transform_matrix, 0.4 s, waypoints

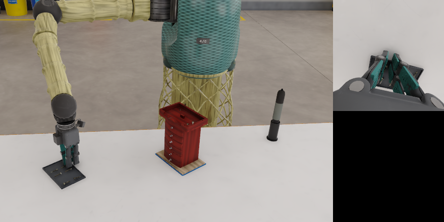R 747 -492 23, 0 0 -100, 71 70 0, 13. Base. Camera 1823 -93 854, -87 -4 -49, -6 100 3
matrix: -0.704 0.710 0.002 0.747 0.710 0.704 0.001 -0.492 0.000 0.002 -1.000 0.023; gripper: 0.013
base: 0.000 0.000 0.000

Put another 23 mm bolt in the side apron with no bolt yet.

matrix: -0.704 0.711 0.002 0.747 0.711 0.704 0.001 -0.492 0.000 0.003 -1.000 0.019
